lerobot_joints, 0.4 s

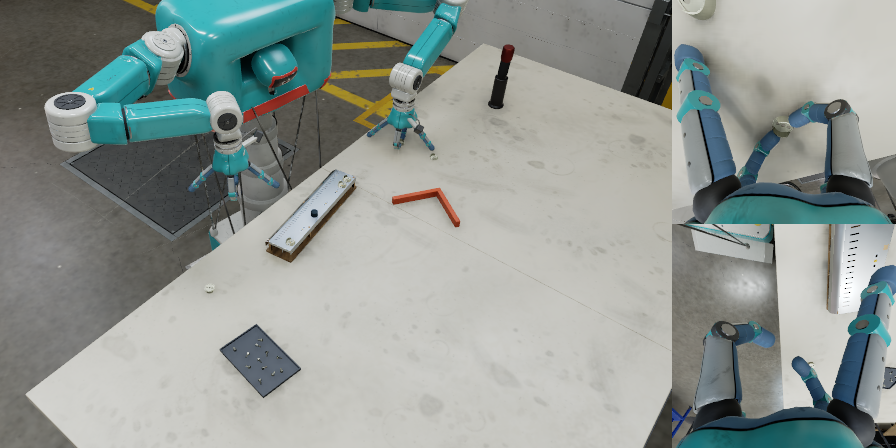R joints 70 81 -64 134 -87 85 -75, 341 -291 140, 0 0 -100, 80 -59 0, 30, tips 0 -22 111, 95 0 110, 0 22 111, -96 0 108. L joints 67 68 -88 128 -110 69 16, 338 265 -1, 0 0 -100, 49 -87 0, 18, tips 0 16 110, 92 0 112, 0 -16 110, -93 0 112. Torso joints 380. Base. Camera 1307 -829 1091, -54 47 -70, 66 75 0
{"right_j1.pos": 69.7, "right_j2.pos": 80.7, "right_j3.pos": -63.6, "right_j4.pos": 133.8, "right_j5.pos": -87.5, "right_j6.pos": 84.9, "right_j7.pos": -74.8, "right_grip.pos": 24, "right_thumb_x.pos": 0.0, "right_thumb_y.pos": -21.5, "right_thumb_z.pos": 111.3, "right_index_x.pos": 95.1, "right_index_y.pos": 0.0, "right_index_z.pos": 109.6, "right_middle_x.pos": 0.0, "right_middle_y.pos": 21.5, "right_middle_z.pos": 111.3, "right_ring_x.pos": -96.0, "right_ring_y.pos": 0.0, "right_ring_z.pos": 108.5, "left_j1.pos": 67.5, "left_j2.pos": 68.2, "left_j3.pos": -88.1, "left_j4.pos": 127.5, "left_j5.pos": -109.9, "left_j6.pos": 68.8, "left_j7.pos": 16.5, "left_grip.pos": 15, "left_thumb_x.pos": 0.0, "left_thumb_y.pos": 15.9, "left_thumb_z.pos": 110.4, "left_index_x.pos": 92.5, "left_index_y.pos": 0.0, "left_index_z.pos": 111.9, "left_middle_x.pos": 0.0, "left_middle_y.pos": -15.9, "left_middle_z.pos": 110.3, "left_ring_x.pos": -92.8, "left_ring_y.pos": 0.0, "left_ring_z.pos": 111.5, "t1.pos": 380.1, "forward.pos": 0.0, "left.pos": 0.0, "turn_left.pos": 0.0}

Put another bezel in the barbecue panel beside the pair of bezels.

{"right_j1.pos": 69.7, "right_j2.pos": 80.7, "right_j3.pos": -63.6, "right_j4.pos": 133.7, "right_j5.pos": -87.5, "right_j6.pos": 84.9, "right_j7.pos": -74.8, "right_grip.pos": 23, "right_thumb_x.pos": 0.0, "right_thumb_y.pos": -21.5, "right_thumb_z.pos": 111.3, "right_index_x.pos": 96.3, "right_index_y.pos": 0.0, "right_index_z.pos": 109.0, "right_middle_x.pos": 0.0, "right_middle_y.pos": 21.9, "right_middle_z.pos": 111.2, "right_ring_x.pos": -96.1, "right_ring_y.pos": 0.0, "right_ring_z.pos": 108.4, "left_j1.pos": 69.4, "left_j2.pos": 67.7, "left_j3.pos": -86.4, "left_j4.pos": 128.6, "left_j5.pos": -107.2, "left_j6.pos": 71.1, "left_j7.pos": 19.4, "left_grip.pos": 3, "left_thumb_x.pos": 0.0, "left_thumb_y.pos": 14.5, "left_thumb_z.pos": 109.9, "left_index_x.pos": 88.2, "left_index_y.pos": 0.0, "left_index_z.pos": 115.1, "left_middle_x.pos": 0.0, "left_middle_y.pos": -12.3, "left_middle_z.pos": 108.9, "left_ring_x.pos": -88.3, "left_ring_y.pos": 0.0, "left_ring_z.pos": 114.9, "t1.pos": 380.1, "forward.pos": 0.0, "left.pos": 0.0, "turn_left.pos": 0.0}
